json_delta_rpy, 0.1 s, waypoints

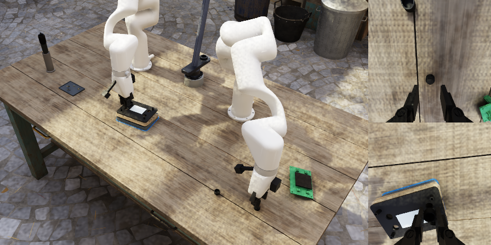R 417 -67 855, 0 0 -100, -10 -100 0, 21. L 484 672 828, 0 0 -100, -100 0 0, 39. Camera 1283 988 1878, -59 -48 -65, -63 77 0

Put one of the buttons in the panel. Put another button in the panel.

{"right": {"position": {"x": 0.2, "y": 0.2, "z": -10.3}, "rotation": {"roll": 0.3, "pitch": 0.2, "yaw": -0.2}, "grip": 0.12}, "left": {"position": {"x": -1.6, "y": -1.4, "z": -17.6}, "rotation": {"roll": -0.3, "pitch": 0.1, "yaw": -0.1}, "grip": 0.45}}
